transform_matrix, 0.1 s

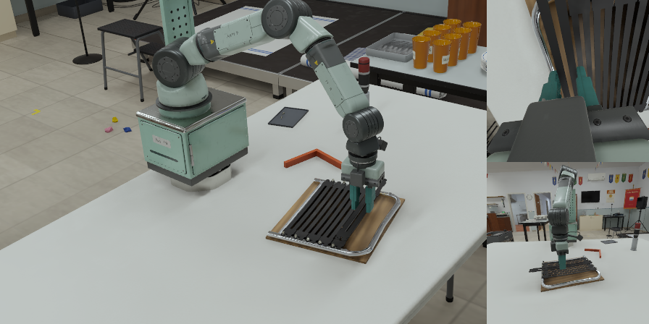R 575 17 94, 0 0 -100, -97 -23 0, 27. Camera 1361 -1194 1006, -62 63 -47, 74 67 -8
matrix: 0.229 -0.973 0.002 0.575 -0.973 -0.229 0.001 0.017 -0.001 -0.002 -1.000 0.094; gripper: 0.027

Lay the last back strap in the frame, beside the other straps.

matrix: 0.220 -0.976 -0.003 0.572 -0.976 -0.220 -0.005 0.040 0.005 0.004 -1.000 0.074; gripper: 0.021
